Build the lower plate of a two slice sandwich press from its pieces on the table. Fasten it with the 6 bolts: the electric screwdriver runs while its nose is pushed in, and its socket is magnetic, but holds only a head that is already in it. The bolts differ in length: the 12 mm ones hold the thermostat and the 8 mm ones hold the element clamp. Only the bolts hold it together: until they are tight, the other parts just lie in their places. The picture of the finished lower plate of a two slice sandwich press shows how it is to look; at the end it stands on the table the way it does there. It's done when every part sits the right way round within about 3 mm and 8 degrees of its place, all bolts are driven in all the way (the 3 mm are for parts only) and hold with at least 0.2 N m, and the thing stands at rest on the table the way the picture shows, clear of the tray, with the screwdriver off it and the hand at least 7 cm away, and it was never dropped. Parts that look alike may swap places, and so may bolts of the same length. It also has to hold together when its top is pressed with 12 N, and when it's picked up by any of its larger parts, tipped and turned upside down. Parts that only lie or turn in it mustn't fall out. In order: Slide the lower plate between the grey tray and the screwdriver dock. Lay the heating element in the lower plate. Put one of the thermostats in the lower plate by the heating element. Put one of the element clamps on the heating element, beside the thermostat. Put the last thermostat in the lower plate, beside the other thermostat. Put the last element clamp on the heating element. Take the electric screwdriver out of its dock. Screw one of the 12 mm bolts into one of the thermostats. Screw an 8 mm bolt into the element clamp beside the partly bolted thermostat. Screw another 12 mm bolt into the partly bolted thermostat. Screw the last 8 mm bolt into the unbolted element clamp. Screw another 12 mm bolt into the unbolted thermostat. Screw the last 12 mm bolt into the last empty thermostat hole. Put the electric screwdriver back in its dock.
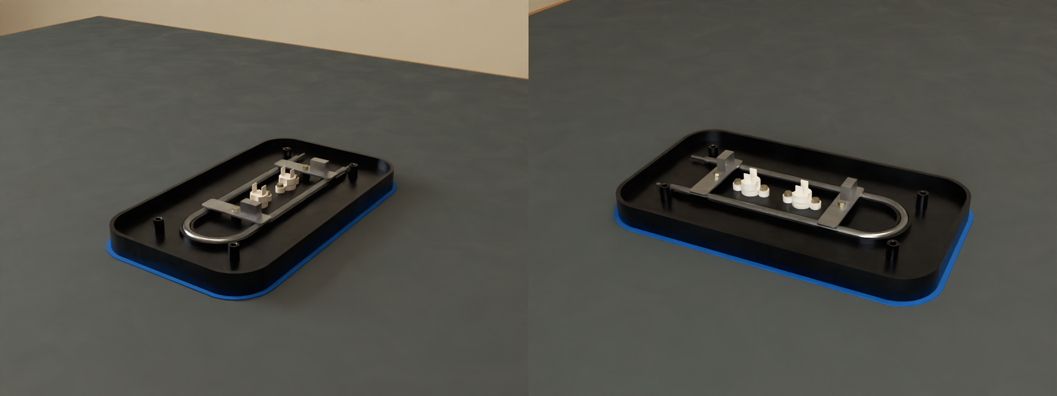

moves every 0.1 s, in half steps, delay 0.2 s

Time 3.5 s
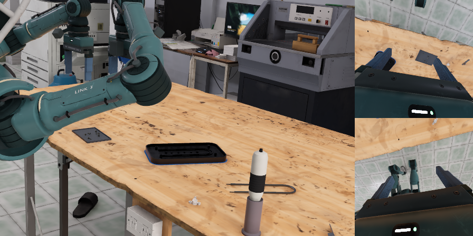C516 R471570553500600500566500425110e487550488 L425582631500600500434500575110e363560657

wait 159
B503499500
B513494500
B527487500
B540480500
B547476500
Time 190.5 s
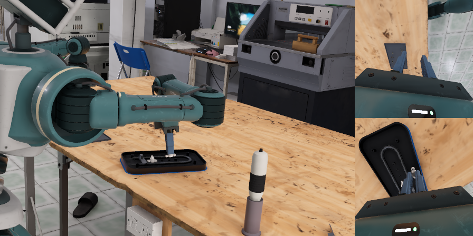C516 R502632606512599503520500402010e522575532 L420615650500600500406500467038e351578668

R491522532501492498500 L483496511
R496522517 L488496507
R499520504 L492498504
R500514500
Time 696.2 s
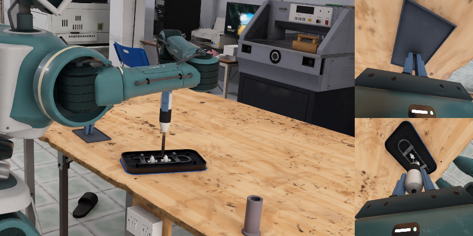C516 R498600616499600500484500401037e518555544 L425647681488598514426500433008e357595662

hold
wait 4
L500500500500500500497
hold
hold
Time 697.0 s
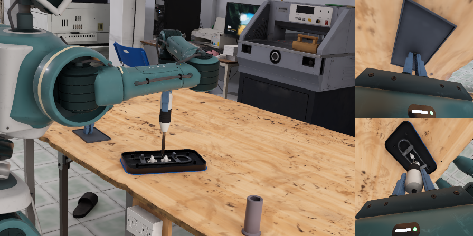C516 R498600616499600500484500401037e518555544 L425647681488598514426500433008e357595662

L500500500500500500497
hold
hold
L501500498500500500504
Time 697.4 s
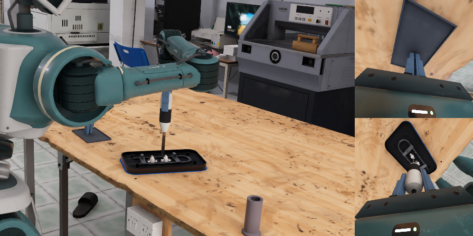C516 R498600616499600500484500401037e518555544 L425647681488598514426500433002e357595662

hold
hold
hold
hold
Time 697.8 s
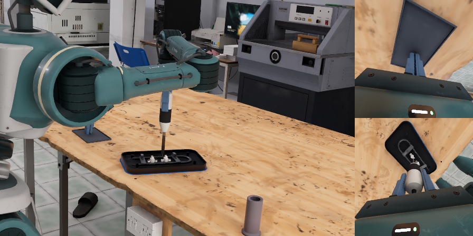C516 R498600616499600500484500401037e518555544 L425647681488598514426500433002e357595662

hold
hold
hold
hold
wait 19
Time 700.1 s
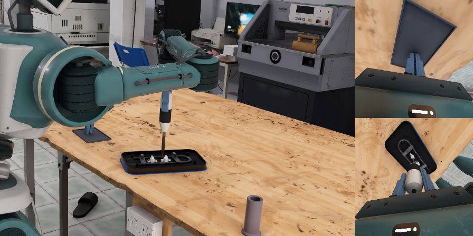C516 R498600616499600500484500401037e518555544 L425647681488598514426500433002e357595662

hold
hold
hold
hold
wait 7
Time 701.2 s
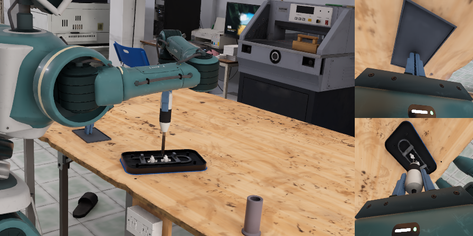C516 R498600616499600500484500401037e518555544 L425647681488598514426500433002e357595662

hold
hold
hold
hold
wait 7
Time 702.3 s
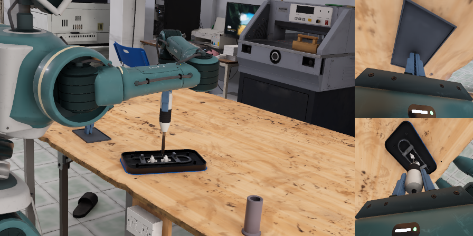C516 R498600616499600500484500401037e518555544 L425647681488598514426500433002e357595662

hold
hold
hold
hold
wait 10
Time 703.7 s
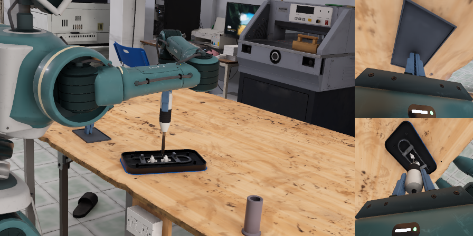C516 R498600616499600500484500401037e518555544 L425647681488598514426500433002e357595662

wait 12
R500500500
R499504502
R499506502
R499506502
R500506500
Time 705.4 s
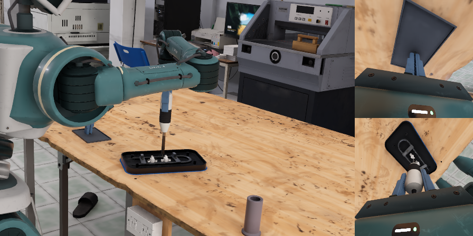C516 R498601616499600500484500401037e518556544 L425647681488598514426500433002e357595662

R500504500
R500504500
R499504502
R499504502
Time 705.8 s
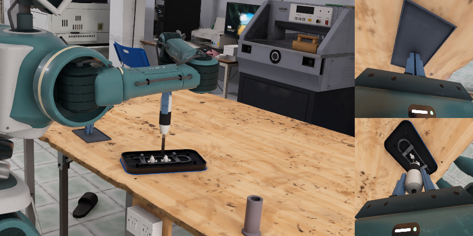C516 R498603617499600500484500401037e518556544 L425647681488598514426500433002e357595662

R500504500
R500504500
R500504500
hold
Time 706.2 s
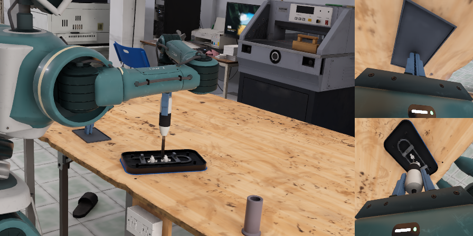C516 R498604617499600500484500401037e518557544 L425647681488598514426500433002e357595662

R500498500
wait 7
R500502500
R500506500
R500508500
R500508500
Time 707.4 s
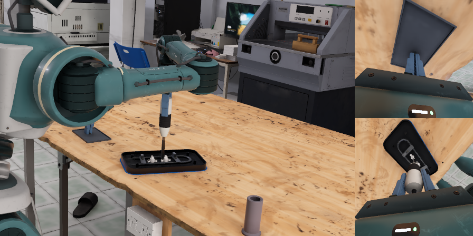C516 R498604617499600500484500401037e518557544 L425647681488598514426500433002e357595662

R500508500
R500508500
R500508500
R500508500
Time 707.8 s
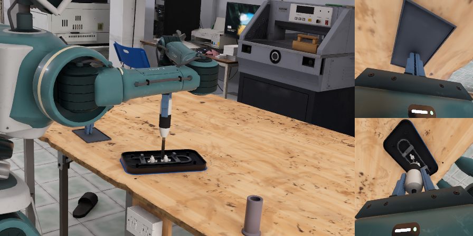C516 R498605617499600500484500401037e518558544 L425647681488598514426500433002e357595662

hold
R500510500
hold
R500508500
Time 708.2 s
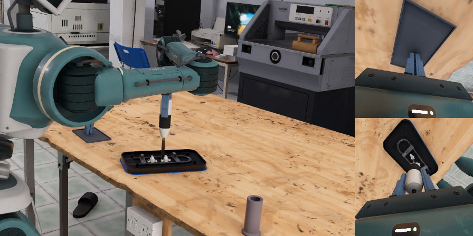C516 R498605617499600500484500401037e518558544 L425647681488598514426500433002e357595662

hold
R500508500
hold
R500510500
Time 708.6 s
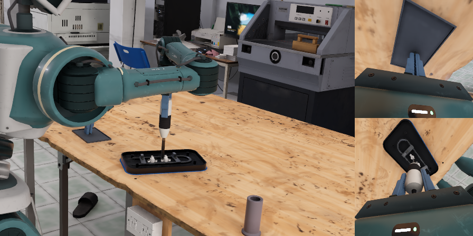C516 R498605617499600500484500401037e518558544 L425647681488598514426500433002e357595662

hold
hold
hold
hold
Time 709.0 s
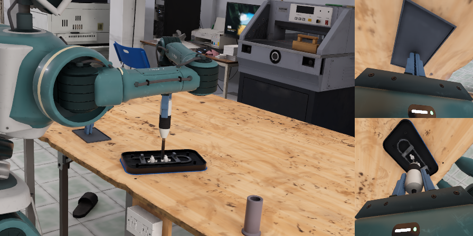C516 R498606617499600500484500401037e518558544 L425647681488598514426500433002e357595662

hold
R500510500
hold
hold
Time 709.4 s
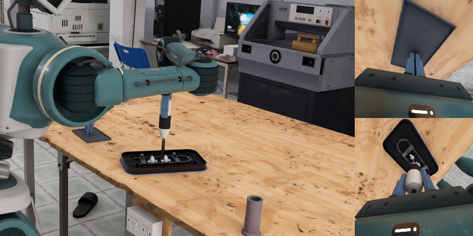C516 R498606617499600500484500401037e518558544 L425647681488598514426500433002e357595662

hold
hold
hold
R500510500
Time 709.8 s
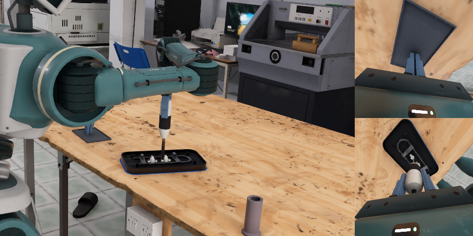C516 R498606617499600500484500401037e518558544 L425647681488598514426500433002e357595662

hold
hold
hold
hold
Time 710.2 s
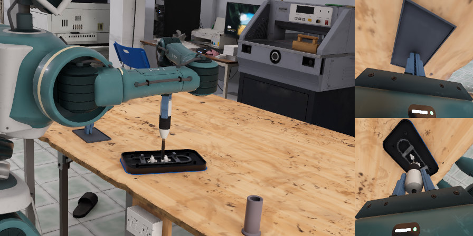C516 R498606617499600500484500401037e518558544 L425647681488598514426500433002e357595662

hold
R500510500
hold
hold
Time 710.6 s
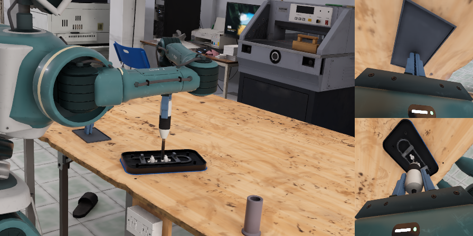C516 R498606617499600500484500401037e518558544 L425647681488598514426500433002e357595662

hold
hold
R500510500
hold
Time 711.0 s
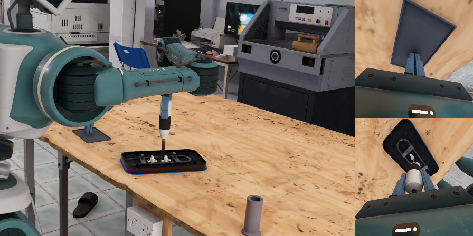C516 R498606617499600500484500401037e518558544 L425647681488598514426500433002e357595662

hold
hold
hold
R500510500
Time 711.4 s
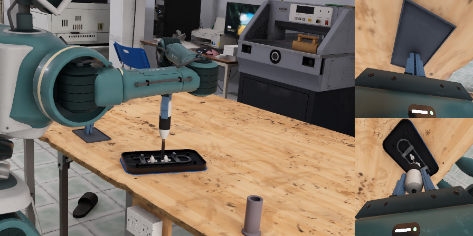C516 R498606617499600500484500401037e518558544 L425647681488598514426500433002e357595662

hold
hold
hold
hold
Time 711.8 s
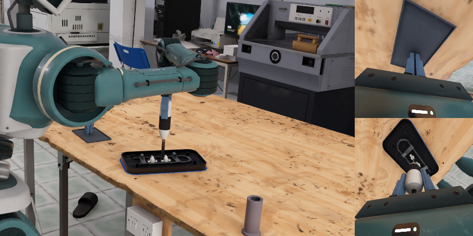C516 R498607617499600500484500401037e518558544 L425647681488598514426500433002e357595662

hold
hold
hold
hold
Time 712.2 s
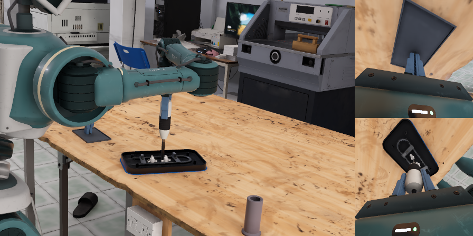C516 R498607617499600500485500401037e518558544 L425647681488598514426500433002e357595662

Re500526500
Le500500500
hold
hold
hold
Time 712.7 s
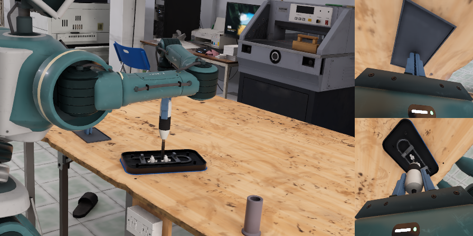C516 R498607617499600500484500401037e518561545 L425647680488598513426500433002e357596662

hold
hold
hold
hold
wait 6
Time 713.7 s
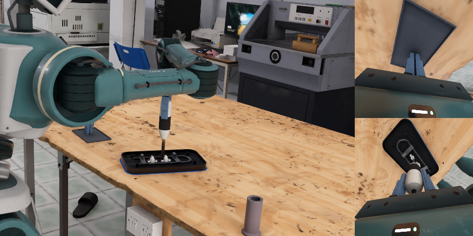C516 R498607617499600500484500401037e518560544 L425647681488598514426500433002e357595662

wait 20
R500508500 L500496500
R502500501 L500476500
R502492501 L503454499500504500500
R500482500 L510440492498516499500
R500472500 L515442481497534498500
R502448494 L523460469496558492500
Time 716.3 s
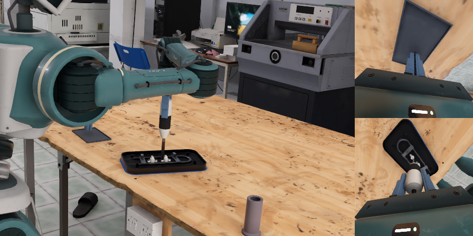C516 R498606617499600500484499401037e518559545 L425642680488598514425500434002e357594662

R502440482 L532484459495576489500
R508442459 L538498453497584491500
R511454436e524468442 L539502451498584492500
R516464417 L541502453499584490500
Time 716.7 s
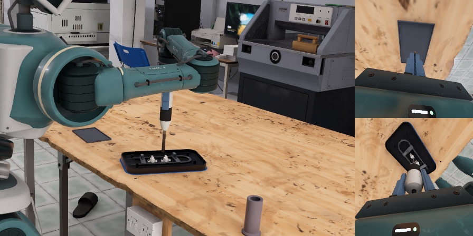C516 R498597615499600500484500401037e518555543 L430634675498599514406503466002e357591664

R514474413 L541502453503586488500
R511482428 L541502453506586487500
R510484449 L538498453510584488500
R507488464 L537500455513584487500
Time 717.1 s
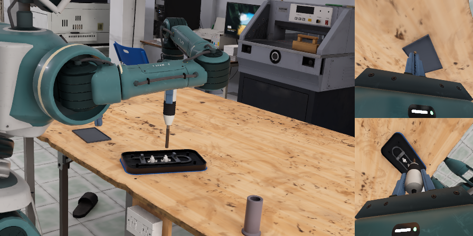C516 R501590600499600501484500401037e524551529 L438634665513599511404510527002e357591663

R505492474 L535502454516584487500
R504494483 L536502452519582486500
R502496489 L539500451522582485500
L538500453524580485500
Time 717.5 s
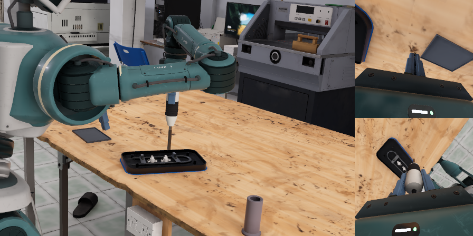C516 R502587591499600500484500401037e525551522 L446634655527596507439512578002e358592663

L536498452528580483500
L536498452531578482500
L538498453534578481500
L538498453536576481500e517502507
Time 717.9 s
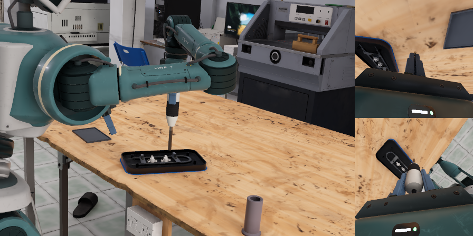C516 R503587590499600500484500401037e526551520 L454634645541591503493499600002e360593663

Re499494497 L536498452538574482500
L536498452541572481500
L538496453543572478500
L538498453546570478500
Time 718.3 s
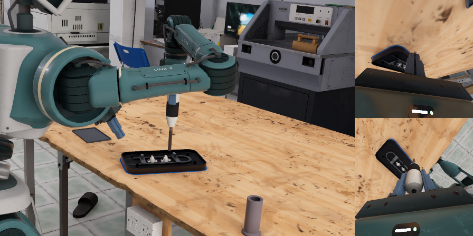C516 R503587590499600500484500401037e525551520 L462634635553585500544472585002e364594664

L538496453549568477500
L536496452551564476500
L537498450553562477500
L537500450556560477500
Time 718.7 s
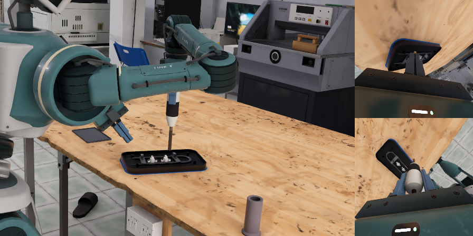C516 R503587590499600500484500401037e525550520 L470633625565576496570441540002e369595663

L536500452559558476500
L534498453560556475500
L534498453561554473500
L535498454564552472500
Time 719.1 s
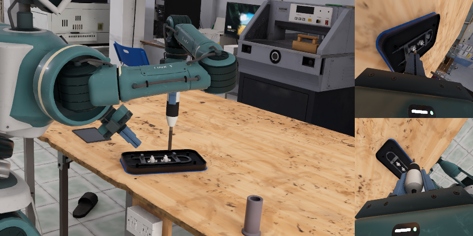C516 R503587590499600500484500401037e525550520 L478633615575566494564426481002e376597663

L535500454565550474500
L535498454566546472500
L535496454566542472500
L535496454569540471500
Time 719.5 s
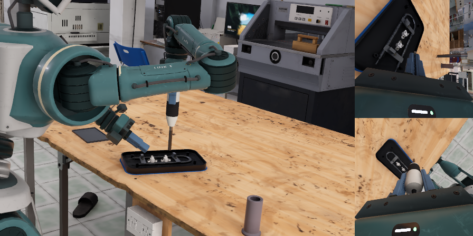C516 R503587590499600500484500401037e525550520 L486632605584554491532438429002e385598662

L535498454568538473500
L539500459559532476500
L539502466544524481500
L533506479525514488500
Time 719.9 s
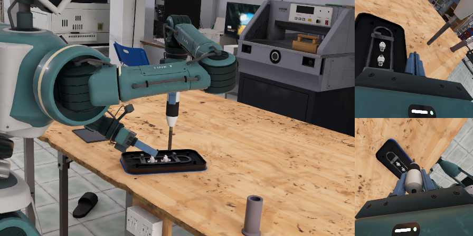C516 R503587590499600500484500401037e525550520 L494632595590541488498478402002e396598659

L524508489511506495500
L518506495
L513504499
L507502500
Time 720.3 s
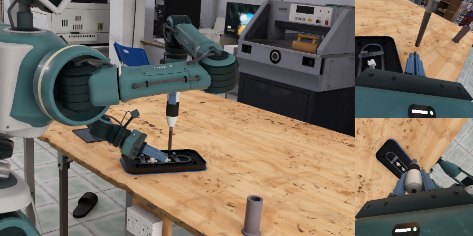C516 R503587590499600500484500401037e525550520 L501633590593535486485501401002e403598656

hold
hold
hold
hold
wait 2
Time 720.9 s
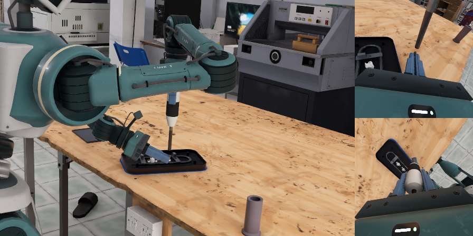C516 R503587590499600500484500401037e525550520 L502633590593535486485500401002e405598655

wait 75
R500502500
R501506498
R501510498
R503508499
R502508501
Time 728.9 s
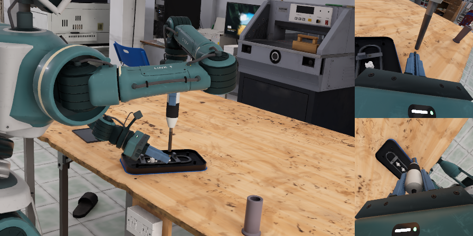C516 R503588590499600500484500401037e526551520 L502633590593535486485500401002e404598655

R502506501 L500498500
R500506500
R498504499
R497502501
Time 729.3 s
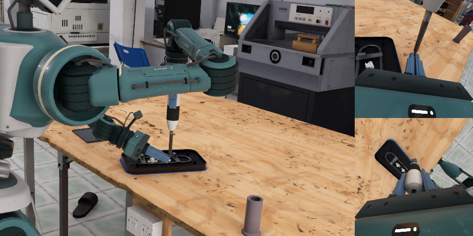C516 R503590590499600500484500401037e526552520 L502633590593535486485500401002e405598655

R497502501
R500502500
R500504500
R500496500 L500498500
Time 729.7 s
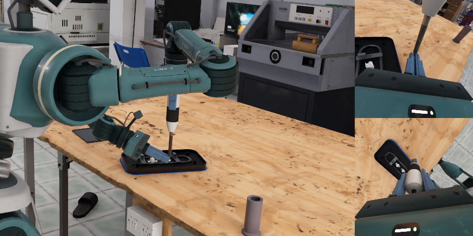C516 R503592590499600500484500401037e526552520 L502633590593535486485500401002e405598655

hold
hold
hold
hold
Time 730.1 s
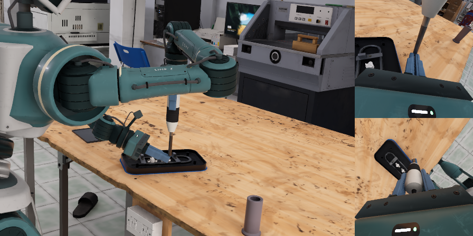C516 R503591590499600500484500401037e526552520 L502633590593535486485500401002e405598655

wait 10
R500498500
R503498499
hold
R501500498
hold
R499498497
R502498497500504500500
